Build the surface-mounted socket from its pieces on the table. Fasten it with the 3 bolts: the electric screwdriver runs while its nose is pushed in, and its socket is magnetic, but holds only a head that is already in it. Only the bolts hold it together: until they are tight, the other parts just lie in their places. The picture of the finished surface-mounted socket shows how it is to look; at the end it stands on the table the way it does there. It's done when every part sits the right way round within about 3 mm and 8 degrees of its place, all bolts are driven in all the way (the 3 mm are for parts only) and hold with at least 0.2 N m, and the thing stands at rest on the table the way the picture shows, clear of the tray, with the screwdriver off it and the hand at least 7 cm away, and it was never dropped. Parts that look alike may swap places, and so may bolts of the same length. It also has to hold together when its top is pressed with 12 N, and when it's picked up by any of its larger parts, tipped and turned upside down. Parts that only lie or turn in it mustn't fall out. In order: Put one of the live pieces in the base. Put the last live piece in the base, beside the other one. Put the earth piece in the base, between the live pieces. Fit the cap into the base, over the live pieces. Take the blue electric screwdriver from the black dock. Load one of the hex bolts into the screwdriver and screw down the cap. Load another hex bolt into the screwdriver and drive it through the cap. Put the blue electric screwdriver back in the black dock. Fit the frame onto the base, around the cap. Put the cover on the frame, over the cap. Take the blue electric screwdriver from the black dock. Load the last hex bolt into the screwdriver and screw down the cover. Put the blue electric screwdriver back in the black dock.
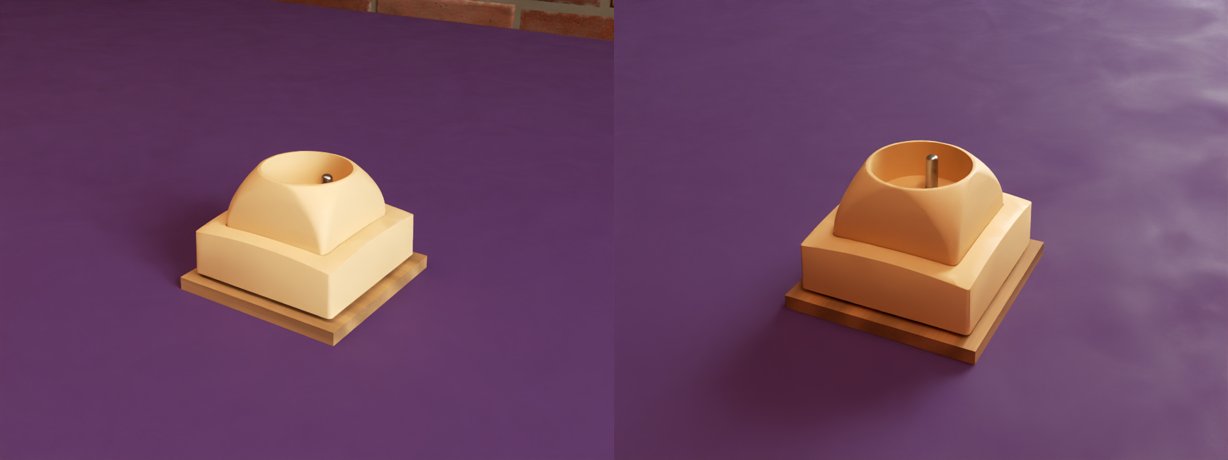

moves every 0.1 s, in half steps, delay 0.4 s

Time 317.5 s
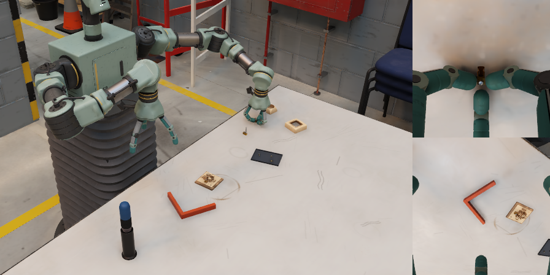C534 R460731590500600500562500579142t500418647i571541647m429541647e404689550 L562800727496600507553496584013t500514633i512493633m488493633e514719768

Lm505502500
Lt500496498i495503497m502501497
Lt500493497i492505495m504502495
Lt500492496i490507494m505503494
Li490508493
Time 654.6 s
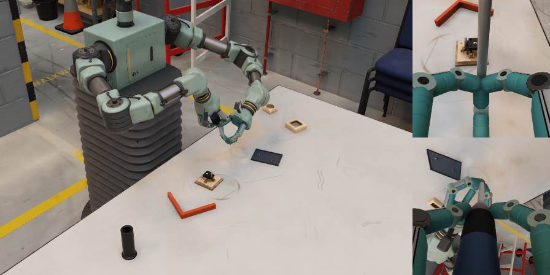C534 R514746640533588535418508557024t500479645i517509644m483510645e436704583 L525775651445547431418455535000t500507633i507496633m494497633e546736761

Rt499519491 L503514508i496502498m504502497
Rt499519491 L503518508t500497499
Rt499519490 L505520509m503502497
Rt499519490 L503514508t500498499i497502498
Rt499519490
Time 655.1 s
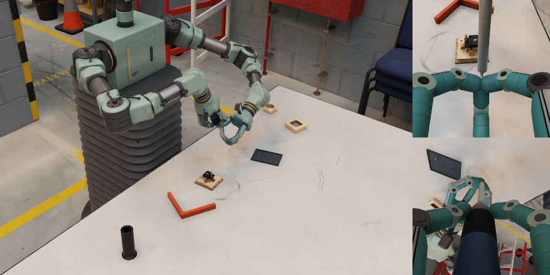C534 R514746640533588535418508557024t500479645i517509644m483510645e436704584 L525777652445547431418455535000t500508633i507496633m494497633e546737762

Rt499519490 Li497502498
Rt499519490
Rt499519490 Lm504502498
Rt499519490
Rt499519490
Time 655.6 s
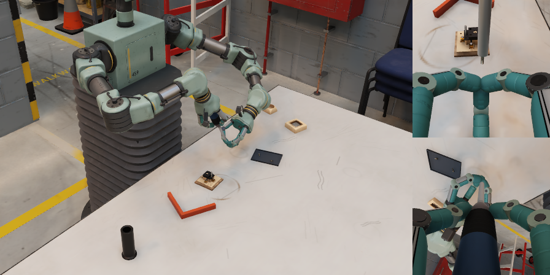C534 R514746640533588535418508557024t500479645i517509644m483510645e436704584 L527780653445547431418455535000t500507633i507496633m494496634e545739762

Rt499519490
Rt499519490 Lm503502497
Rt499519490
Rt499519490
Rt499519490
Rt499519490
Rt499519490
Rt499519490
Rt499519490
Rt499519490
Rt499519490
Rt499519490
Rt499519490
Rt499519490
Rt499519490
Rt499519490
Rt499519490
Rt499519490
Rt499519490
Rt499519490
Rt499519490
Rt499519490
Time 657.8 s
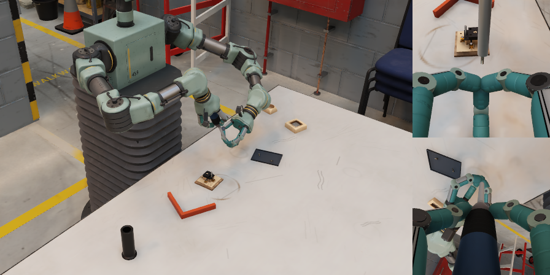C534 R514746640533588535418508557024t500479645i517509644m483510645e436704584 L527780653445547431418455535000t500507633i507496633m494496634e545739762

Rt499519490
Rt499519490
Rt499519490
Rt499519490
Rt499519490
Rt499519490
Rt499519490
Rt499519490
Rt499519490
Rt499519490
Rt499519490
Rt499519490
Rt499519490
Rt499519490
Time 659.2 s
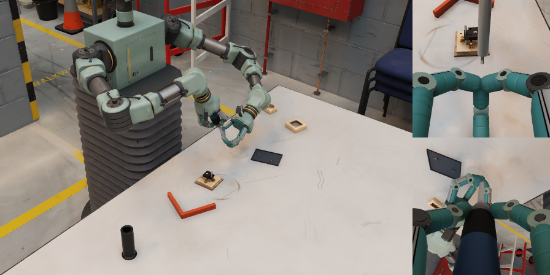C534 R514746640533588535418508557024t500479645i517509644m483510645e436704584 L527780653445547431418455535000t500507633i507496633m494496634e545739762

Rt499519490
Rt499519490
Rt499519490
Rt499519490
Rt499519490
Rt499519490
Rt499519490
Rt499519490i480490488
Rt499519490
Rt499519490
Rt499519490i480489488
Rt499519490
Rt499519490
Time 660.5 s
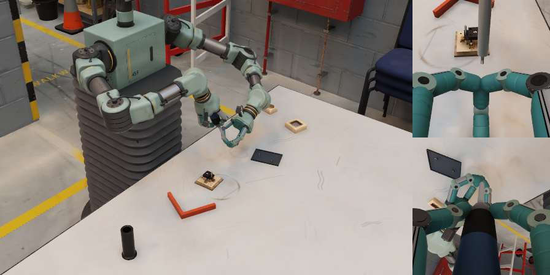C534 R514746640533588535418508557024t500479645i517509644m483510645e436704584 L527780653445547431418455535000t500507633i507496633m494496634e545739762

Rt499519490
Rt499519490
Rt499519490
Rt499519490
Rt499519490
Rt499519490
Rt499519490
Rt499519490
Rt499519490
Rt499519490
Rt499519490
Rt499519490
Rt499519490
Rt499519490
Rt499519490
Rt499519490
Rt499519490
Rt499519490
Rt499519490
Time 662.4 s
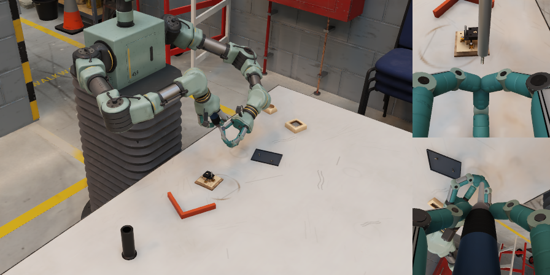C534 R514746640533588535418508557024t500479645i517509644m483510645e436704584 L527780653445547431418455535000t500507633i507496633m494496634e545739762

Rt499519490
Rt499519490
Rt499519490
Rt499519490
Rt499519490
Rt499520490
Rt499520490
Rt499519490
Rt499519490
Rt499519490
Rt499520490
Rt499520490
Rt499520490
Rt499519490
